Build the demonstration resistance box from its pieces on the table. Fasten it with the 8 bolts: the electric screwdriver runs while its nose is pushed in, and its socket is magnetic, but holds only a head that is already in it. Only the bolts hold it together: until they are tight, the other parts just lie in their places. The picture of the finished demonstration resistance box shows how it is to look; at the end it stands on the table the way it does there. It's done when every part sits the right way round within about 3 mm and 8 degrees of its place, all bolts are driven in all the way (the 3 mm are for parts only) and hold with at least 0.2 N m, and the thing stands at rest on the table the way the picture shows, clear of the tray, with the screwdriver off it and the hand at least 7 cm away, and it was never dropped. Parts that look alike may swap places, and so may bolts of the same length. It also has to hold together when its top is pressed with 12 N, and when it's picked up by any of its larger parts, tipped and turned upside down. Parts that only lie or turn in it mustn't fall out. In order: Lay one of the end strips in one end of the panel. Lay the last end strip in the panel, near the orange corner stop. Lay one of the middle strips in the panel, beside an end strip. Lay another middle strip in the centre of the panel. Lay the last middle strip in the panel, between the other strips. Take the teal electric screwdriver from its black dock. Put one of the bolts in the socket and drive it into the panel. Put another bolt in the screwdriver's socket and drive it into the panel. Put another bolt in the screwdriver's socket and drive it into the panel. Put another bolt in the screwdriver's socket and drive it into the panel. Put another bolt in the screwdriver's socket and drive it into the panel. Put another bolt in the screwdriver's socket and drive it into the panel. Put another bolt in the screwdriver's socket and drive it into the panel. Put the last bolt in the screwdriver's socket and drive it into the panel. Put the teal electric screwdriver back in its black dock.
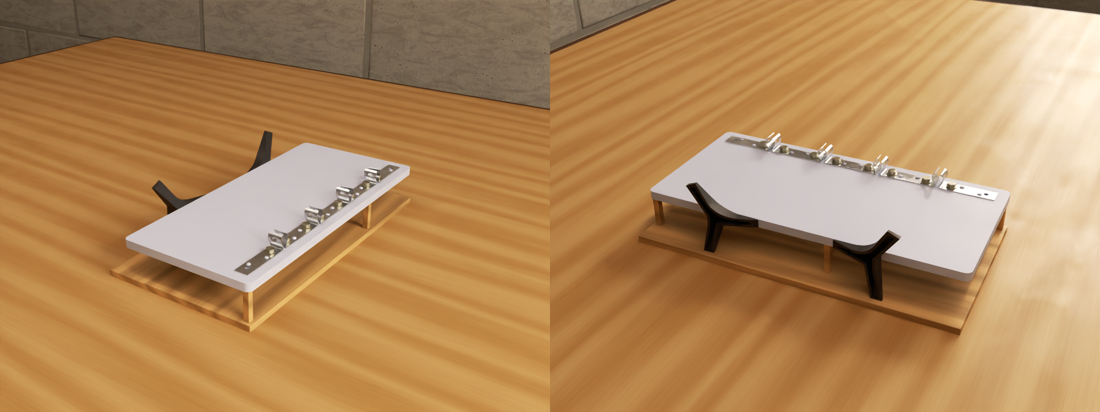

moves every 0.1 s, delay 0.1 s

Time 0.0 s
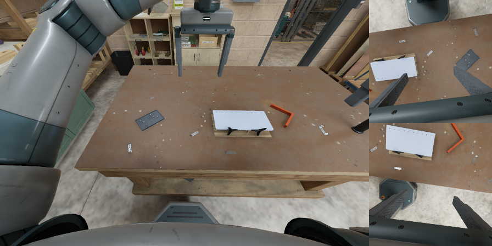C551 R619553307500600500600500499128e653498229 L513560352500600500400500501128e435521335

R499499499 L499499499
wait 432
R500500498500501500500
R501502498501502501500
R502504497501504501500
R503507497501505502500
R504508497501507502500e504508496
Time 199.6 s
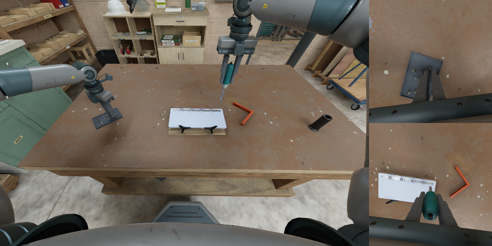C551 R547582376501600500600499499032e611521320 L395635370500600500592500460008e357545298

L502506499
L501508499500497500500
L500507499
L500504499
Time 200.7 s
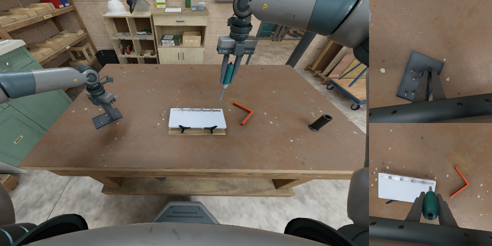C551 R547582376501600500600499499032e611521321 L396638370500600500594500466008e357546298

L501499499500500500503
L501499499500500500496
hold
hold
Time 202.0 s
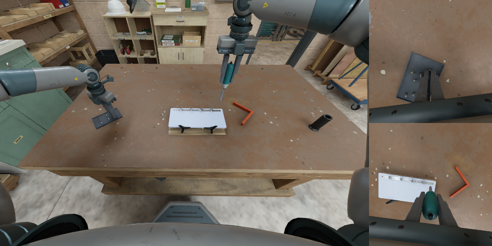C551 R547581376501600500600499499032e611520320 L396637371500600500594500466005e358545300

L500500498500500500495
hold
hold
hold
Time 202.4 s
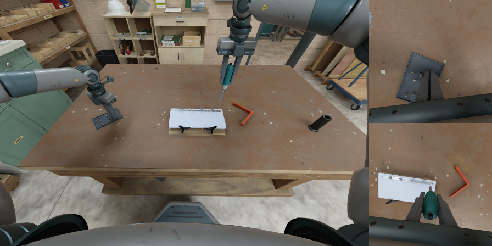C551 R547582376501600500600499499032e611521320 L396639371500600500594500466003e358546299

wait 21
L501496498
L502491498
L509484499500502499500
L520478499500505497500
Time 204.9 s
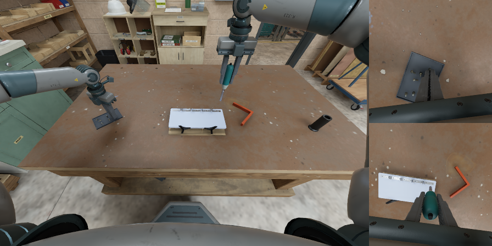C551 R547582376501600500600499499032e611521320 L396637371500600500594500466003e358545299

L537479497501510494500
L552483495501514491500
L562490494501516490500
L566493495501517489500e515502517
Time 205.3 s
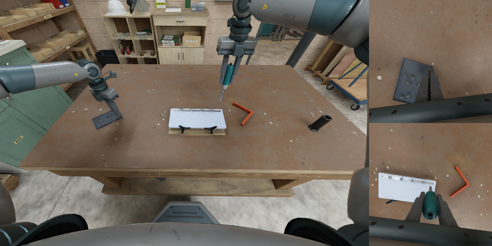C551 R547582376501600500600499499032e611521320 L409631370507600500589494454003e360544301

L568494496502517488500
L569492496503518488500
L569491495504518488500
L569490494504517488500e518506518
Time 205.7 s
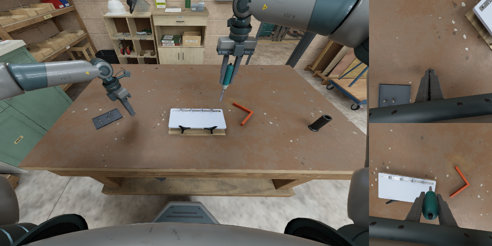C551 R547582376501600500600499499032e611521320 L435629369522598500574483434003e365546307

L569489495505517487500
L568488495505517487500
L568489494506517488500
L568489495507516488500e523508519
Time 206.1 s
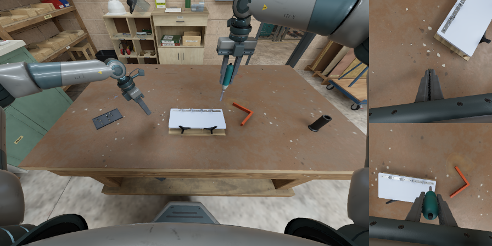C551 R547582376501600500600499499032e611521320 L459626368535594500556479420003e371548314

L567490494507516488500
L566490494508516488500
L566490493508515488500
R500498499 L567490493509515488500
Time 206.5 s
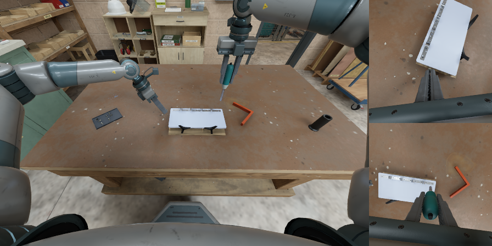C551 R547582376501600500600499499032e611520320 L482622367548588500536480409003e380550320

L567491493510515487500e529514518
L567489494510515487500
L566489494510514488500
L565488495511514488500
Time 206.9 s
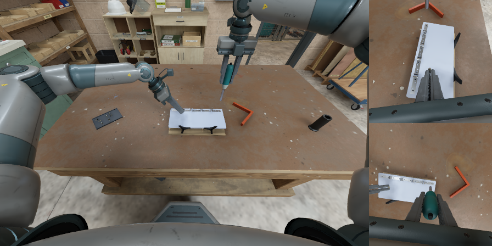C551 R547582376501600500600499499032e611521320 L502620365558581500519486403003e390555326

L562492495511512489500
L557497495511511489500
L543506496508508492500
L526516497505505494500
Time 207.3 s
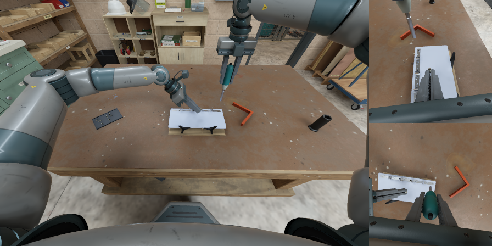C551 R547582376501600500600499499032e611521320 L523618364568573500503497400003e401562331

L511520499
L503519499
L500513499
L500509499
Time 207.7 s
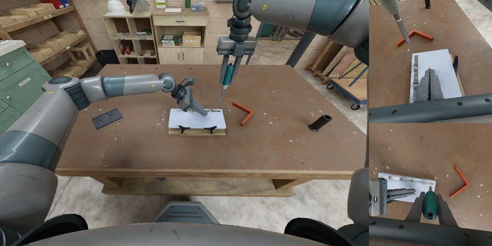C551 R547582376501600500600499499032e611521320 L528624364571571500500500400003e403567331

L500506499
L500505499
hold
hold
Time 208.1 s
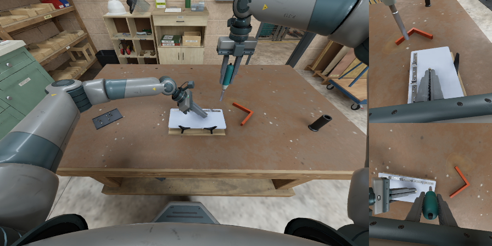C551 R547582376501600500600499499032e611521320 L528627364571571500500500400003e403569331

hold
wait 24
R499500497500500502500
R499502494500500506500
R499507489501500512500
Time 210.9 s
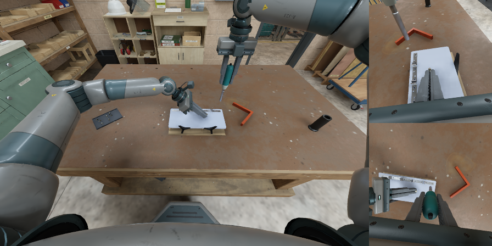C551 R547583375498600500600502499032e613522320 L528627364571570500500500400003e403569331

R500512483501500519500
R501519477500500526500
R500523474500500531500
R496525477500500528500
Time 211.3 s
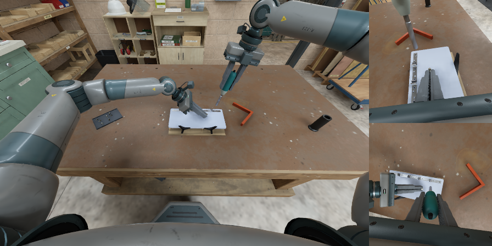C551 R547589369472596500596528499032e629533312 L528627364571571500500500400003e403569331

R492525482500500522500
R490520489500499513500
R491515495
R494508498
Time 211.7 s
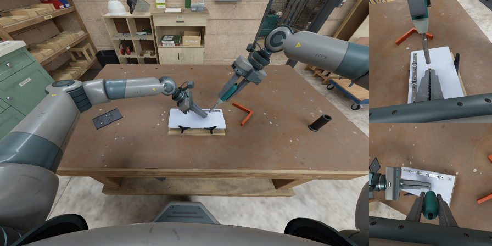C551 R544597364453588500588547500032e637544306 L528627364571571500500500400003e403569331

hold
hold
hold
hold
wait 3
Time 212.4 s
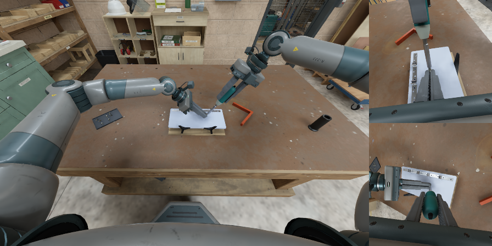C551 R544598364453588500588547500032e637544306 L528627364571571500500500400003e403569331

hold
hold
hold
hold
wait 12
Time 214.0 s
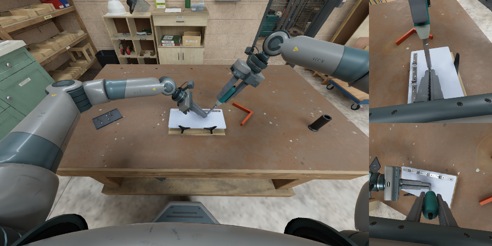C551 R544598364453588500588547500032e637544306 L528627364571571500500500400003e403569331

hold
hold
R498500500
R497502500
R495505500e496500504
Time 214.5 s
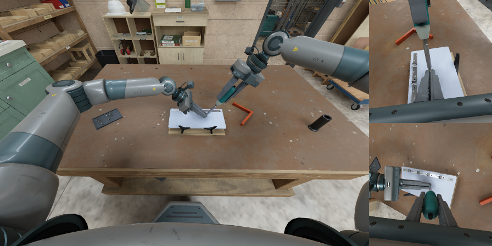C551 R543599364453588500588547500032e637545306 L528627364571571500500500400003e403569331

R495507499 Le502498501
R495506499
hold
R498502499
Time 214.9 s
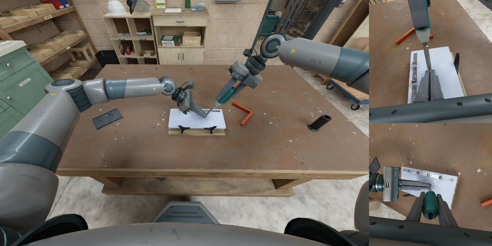C551 R542600365452588500588548500032e636545307 L528627365571571500500500400002e403568332

R499499499
hold
hold
R499500499
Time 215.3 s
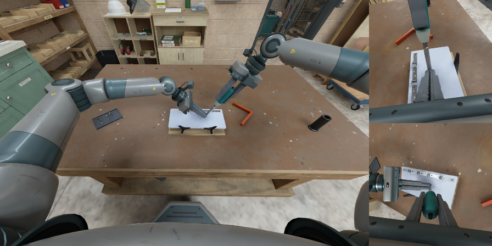C551 R542600365453588500588547500032e636544307 L528627364571571500500500400003e403568331

hold
hold
hold
hold
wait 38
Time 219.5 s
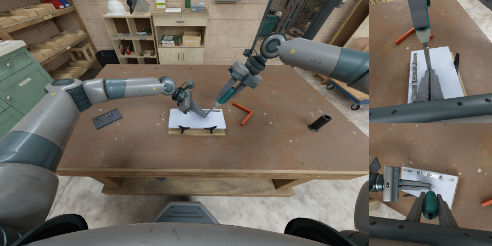C551 R542600365453588500588547500032e637544306 L528627364571571500500500400003e403568331

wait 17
L500501499501500500514
L500501499501500500507
R499497500
hold
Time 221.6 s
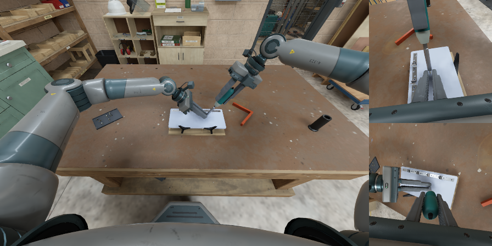C551 R542600364453588500588547500032e636544307 L528627364571571500500501400010e403568331

hold
hold
hold
R501495500 L497498499
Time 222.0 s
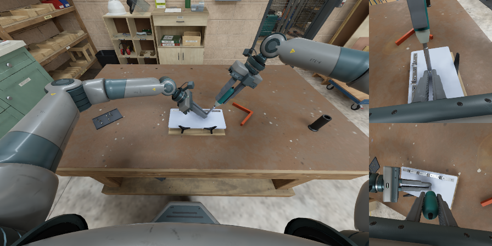C551 R542600365453588500588547500032e636544307 L528627364571571500500501400009e403568331

R503490500 L495494498
R505483504500500495500 L487485498499500501500
R506477510500500488500 L477476498498500502500
R501476518500500477500 L462476498496498505500
